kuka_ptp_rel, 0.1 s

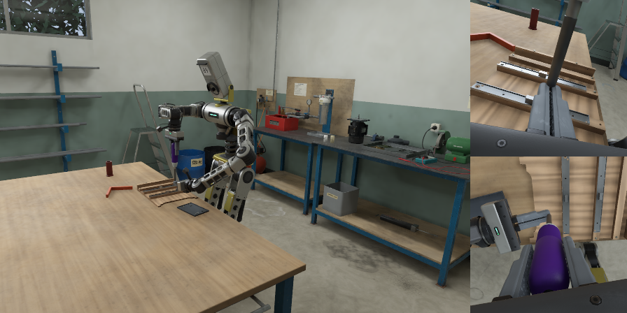R joints 92 -5 -86 74 -90 94 69, 422 100 270, 2 -1 -100, 18 -98 1, 33. L joints 43 51 -85 82 -7 45 -128, 419 108 96, 16 -97 -17, -99 -16 0, 2. Torso joints 453. Base. Camera 1187 1719 708, -57 -78 -25, -81 58 3

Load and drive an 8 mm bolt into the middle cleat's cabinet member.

R: PTP_REL {A1 0.29, A2 -0.05, A3 0.21, A4 -0.08, A5 0.22, A6 0.26, A7 -0.01}
R: GRIP(23.7)
L: GRIP(0.0)
